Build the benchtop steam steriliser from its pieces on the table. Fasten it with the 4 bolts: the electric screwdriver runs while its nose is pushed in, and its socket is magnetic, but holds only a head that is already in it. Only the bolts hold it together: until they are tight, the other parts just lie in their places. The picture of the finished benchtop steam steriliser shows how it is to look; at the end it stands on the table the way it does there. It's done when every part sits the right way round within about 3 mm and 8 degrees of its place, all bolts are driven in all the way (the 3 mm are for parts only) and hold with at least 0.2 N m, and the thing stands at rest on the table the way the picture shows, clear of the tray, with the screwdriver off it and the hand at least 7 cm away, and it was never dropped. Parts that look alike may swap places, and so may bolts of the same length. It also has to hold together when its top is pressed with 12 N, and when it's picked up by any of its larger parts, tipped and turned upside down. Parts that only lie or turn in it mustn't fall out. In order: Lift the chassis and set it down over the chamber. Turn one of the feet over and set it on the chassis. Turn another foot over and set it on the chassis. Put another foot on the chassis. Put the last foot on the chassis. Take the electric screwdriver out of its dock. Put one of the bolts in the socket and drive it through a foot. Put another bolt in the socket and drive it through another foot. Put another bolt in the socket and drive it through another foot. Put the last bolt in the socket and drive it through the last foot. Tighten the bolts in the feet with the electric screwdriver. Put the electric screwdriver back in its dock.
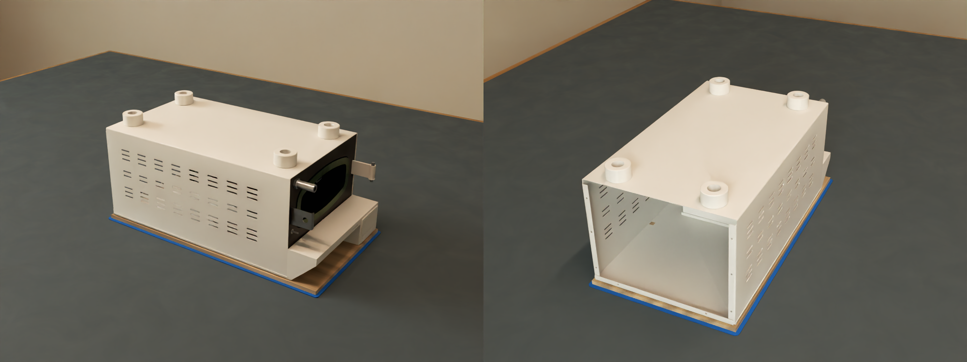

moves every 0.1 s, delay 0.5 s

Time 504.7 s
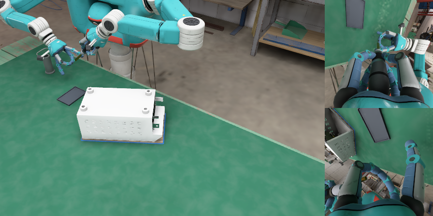C541 R393687539563571467528519594000t500495610i575500622m500506610r424500621e304651603 L418657527436570532427458447022t500517622i518500622m500482622r483500622e522621488

Lt502474482i463503471m507534474r531504478
Lt502474482i463503471m507534474r531504478
Lt502474482i463503471m507534474r531504478
Lt502474482i463503471m507534474r531504478
Lt502474482i463503471m507534474r531504478
Lt502474482i463503471m507534474r531504478
L500498501t502474482i463503471m507534474r531504478
Lt502474482i463503471m507534474r531504478
Lt502474482i463503471m507534474r531504478
Lt502474482i463503471m507534474r531504478
Lt502474482i463503471m507534474r531504478
Lt502474482i463503471m507534474r531504478
Lt502474482i463503471m507534474r531504478
Lt502474482i463503471m507534474r531504478
Lt502474482i463503471m507534474r531504478
Lt502474482i463503471m507534474r531504478
Lt502474482i463503471m507534474r531504478
Lt502474482i463503471m507534474r531504478
Lt502474482i463503471m507534474r531504478
Lt502474482i463503471m507534474r531504478
Lt502474482i463503471m507534474r531504478
Lt502474482i463503471m507534474r531504478
Lt502474482i463503471m507534474r531504478
Lt502474482i463503471m507534474r531504478
Lt502474482i463503471m507534474r531504478
Lt502474482i463503471m507534474r531504478
Lt502474482i463503471m507534474r531504478
Lt502474482i463503471m507534474r531504478
Lt502474482i463503471m507534474r531504478
Lt502474482i463503471m507534474r531504478
Lt502474482i463503471m507534474r531504478
Lt502474482i463503471m507534474r531504478
Lt502474482i463503471m507534474r531504478
Lt502474482i463503471m507534474r531504478
Lt502474482i463503471m507534474r531504478
Lt502474482i463503471m507534474r531504478
Lt502474482i463503471m507534474r531504478
Lt502474482i463503471m507534474r531504478
Lt502474482i463503471m507534474r531504478
Lt502474482i463503471m507534474r531504478
Lt502474482i463503471m507534474r531504478
Lt502474482i463503471m507534474r531504478
Lt502474482i463503471m507534474r531504478
Lt502474482i463503471m507534474r531504478
Lt502474482i463503471m507534474r531504478
Lt502474482i463503471m507534474r531504478
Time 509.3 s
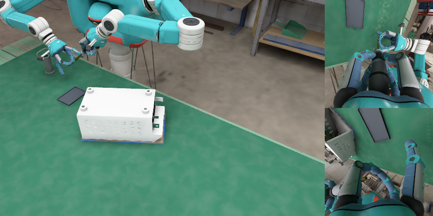C541 R393687539563571467528519594000t500495610i575500622m500506610r424500621e304651603 L418657527436570532427458447022t500517622i518500622m500482622r483500622e522621488

Lt502474482i463503471m507534474r531504478
Lt502474482i463503471m507534474r531504478
Lt502474482i463503471m507534474r531504478
Lt502474482i463503471m507534474r531504478
Lt502474482i463503471m507534474r531504478
Lt502474482i463503471m507534474r531504478
Lt502474482i463503471m507534474r531504478
Lt502474482i463503471m507534474r531504478
Rt500504498 Lt502474482i463503471m507534474r531504478
Lt502474482i463503471m507534474r531504478
Lt502474482i463503471m507534474r531504478
Rm500492494 Lt502474482i463503471m507534474r531504478
Lt502474482i463503471m507534474r531504478
Lt502474482i463503471m507534474r531504478
Lt502474482i463503471m507534474r531504478
Lt502474482i463503471m507534474r531504478
Lt502474482i463503471m507534474r531504478
Lt502474482i463503471m507534474r531504478
Lt502474482i463503471m507534474r531504478
Lt502474482i463503471m507534474r531504478
Lt502474482i463503471m507534474r531504478
Lt502474482i463503471m507534475r531504478
Lt502474482i463503471m507534475r531504478
Lt502474482i463503471m507534474r531504478
Lt502474482i463503471m507534474r531504478
Lt502474482i463503471m507534474r531504478
Lt502474482i463503471m507534475r531504478
Lt502474482i463503471m507534475r531504478
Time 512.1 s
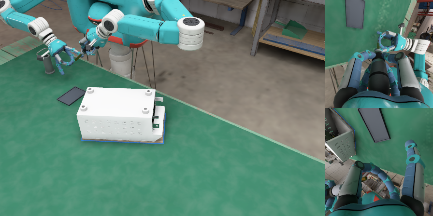C541 R393687539563571467528519594000t500495610i575500622m500506610r424500621e304651603 L418657527436570532427458447022t500517622i518500622m500482622r483500622e522621488

Lt502474482i463503471m507534474r531504478
Lt502474482i463503471m507534474r531504478
Lt502474482i463503471m507534475r531504478
Lt502474482i463503471m507534475r531504478
Lt502474482i463503471m507534475r531504478
Lt502474482i463503471m507534474r531504478
Lt502474482i463503471m507534474r531504478
Lt502474482i463503471m507534475r531504478
Lt502474482i463503471m507534475r531504478
Lt502474482i463503471m507534475r531504478
Lt502474482i463503471m507534475r531504478
Lt502474482i463503471m507534475r531504478
Lt502474482i463503471m507534475r531504478
Lt502474482i463503471m507534475r531504478
Lt502474482i463503471m507534475r531504478
Lt502474482i463503471m507534475r531504478
Lt502474482i463503471m507534475r531504478
Lt502474482i463503471m507534475r531504478
Lt502474482i463503471m507534475r531504478
Lt502474482i463503471m507534475r531504478
Lt502474482i463503471m507534475r531504478
Lt502474482i463503471m507534475r531504478
Lt502474482i463503471m507534475r531504478
Lt502474482i463503471m507534475r531504478
Lt502474482i463503471m507534475r531504478
Lt502474482i463503471m507534475r531504478
Lt502474482i463503471m507534475r531504478
Lt502474482i463503471m507534475r531504478
L499500501498503501500t502474482i463503471m507534475r531504478
L496502502495506503500t502474482i463503471m507534475r531504478
L493505503493507504500t502474482i463503471m507534475r531504478
L492506504493508504500t502474482i463503471m507534475r531504478
L493505504495506503500t502474482i463503471m507534475r531504478
L496502503t502474482i463503471m507534475r531504478
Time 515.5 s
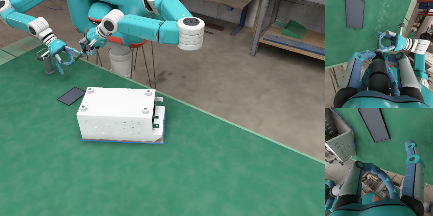C541 R393687539563571467528519594000t500495610i575500622m500506610r424500621e304651603 L418657527436570532426457448022t500517622i518500622m500482622r483500622e521621488

L498500502499501500500t502474482i463503471m507534475r531504478
Lt502474482i463503471m507534475r531504478
Lt502474482i463503471m507534475r531504478
Lt502474482i463503471m507534475r531504478
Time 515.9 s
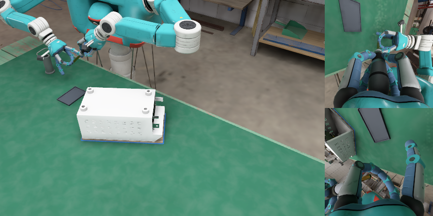C541 R393687539563571467528519594000t500495610i575500622m500506610r424500621e304651603 L415661528436569533424449461022t500517622i518500622m500482622r483500622e517624487

Lt502474482i463503471m507534475r531504478
Lt502474482i463503471m507534475r531504478
Lt502474482i463503471m507534475r531504478
Lt502474482i463503471m507534475r531504478
